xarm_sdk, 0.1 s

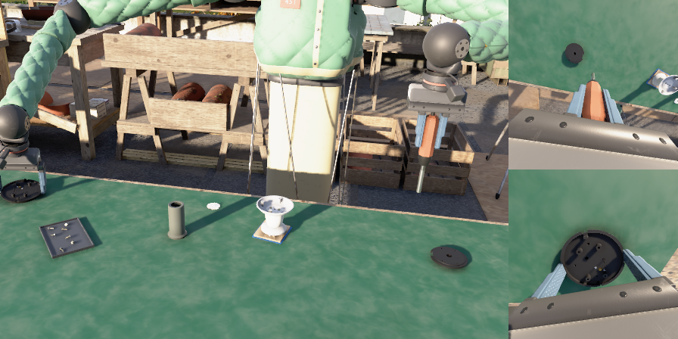R 675 -713 22, -9 -11 -99, 36 -93 7, 104. L 701 338 282, 0 1 -100, 1 -100 -1, 29. Base. Camera 1753 144 668, -89 -16 -42, -19 98 3
right.set_servo_cartesian([674.7, -712.9, 21.5, 176.0, 7.0, 20.4])
right.set_gripper_position(800)
left.set_servo_cartesian([701.4, 338.1, 282.4, -179.7, 0.1, 0.3])
left.set_gripper_position(221)
base.move(0.0, 0.0, 0.0)

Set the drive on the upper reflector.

right.set_servo_cartesian([674.5, -713.0, 24.3, 176.0, 7.0, 20.4])
right.set_gripper_position(726)
left.set_servo_cartesian([701.2, 337.9, 283.2, -179.7, 0.1, 0.3])
left.set_gripper_position(0)
